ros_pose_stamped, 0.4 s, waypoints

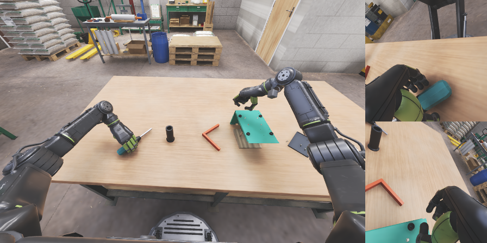R 612 -286 933, 0 0 -100, 60 80 0, 11, tips 17 29 106, 17 66 108, 7 43 74, -10 41 66, -21 39 59. L 454 313 782, 1 0 -100, 64 77 1, 57, tips 15 -11 124, 21 -84 126, 4 -83 125, -12 -83 121, -27 -85 109. Base. Head 2 47. Camera 103 3 1367, 68 2 -73, 3 -100 0
right_pose: {position: {x: 0.6117, y: -0.2859, z: 0.9332}, orientation: {x: -0.316, y: -0.949, z: 0.000, w: 0.002}}
right_gripper: {position: 0.0108}
right_thumb: {thumb_x: 0.0175, thumb_y: 0.0287, thumb_z: 0.1063}
right_index: {index_x: 0.0174, index_y: 0.0657, index_z: 0.1080}
right_middle: {middle_x: 0.0066, middle_y: 0.0432, middle_z: 0.0742}
right_ring: {ring_x: -0.0102, ring_y: 0.0407, ring_z: 0.0659}
right_little: {little_x: -0.0215, little_y: 0.0388, little_z: 0.0592}
left_pose: {position: {x: 0.4537, y: 0.3129, z: 0.7817}, orientation: {x: 0.339, y: 0.941, z: 0.003, w: 0.002}}
left_gripper: {position: 0.0572}
left_thumb: {thumb_x: 0.0152, thumb_y: -0.0110, thumb_z: 0.1243}
left_index: {index_x: 0.0207, index_y: -0.0837, index_z: 0.1256}
left_middle: {middle_x: 0.0041, middle_y: -0.0828, middle_z: 0.1253}
left_ring: {ring_x: -0.0124, ring_y: -0.0831, ring_z: 0.1214}
left_little: {little_x: -0.0274, little_y: -0.0846, little_z: 0.1090}
base: {forward: 0.0000, left: 0.0000, turn_left: 0.000}
head: {pan: 0.034, tilt: 0.819}

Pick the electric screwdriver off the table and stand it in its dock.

right_pose: {position: {x: 0.6116, y: -0.2857, z: 0.9333}, orientation: {x: -0.316, y: -0.949, z: 0.000, w: 0.002}}
right_thumb: {thumb_x: 0.0174, thumb_y: 0.0286, thumb_z: 0.1064}
right_index: {index_x: 0.0174, index_y: 0.0655, index_z: 0.1079}
right_middle: {middle_x: 0.0066, middle_y: 0.0432, middle_z: 0.0743}
right_ring: {ring_x: -0.0103, ring_y: 0.0406, ring_z: 0.0660}
right_little: {little_x: -0.0214, little_y: 0.0388, little_z: 0.0593}
left_pose: {position: {x: 0.4537, y: 0.3129, z: 0.7818}, orientation: {x: 0.339, y: 0.941, z: 0.002, w: 0.002}}
left_gripper: {position: 0.0445}
left_thumb: {thumb_x: 0.0153, thumb_y: -0.0176, thumb_z: 0.1243}
left_index: {index_x: 0.0207, index_y: -0.0768, index_z: 0.1256}
left_middle: {middle_x: 0.0041, middle_y: -0.0751, middle_z: 0.1253}
left_ring: {ring_x: -0.0124, ring_y: -0.0753, ring_z: 0.1214}
left_little: {little_x: -0.0274, little_y: -0.0751, little_z: 0.1089}
base: {forward: 0.0000, left: 0.0001, turn_left: 0.000}
head: {pan: 0.035, tilt: 0.820}
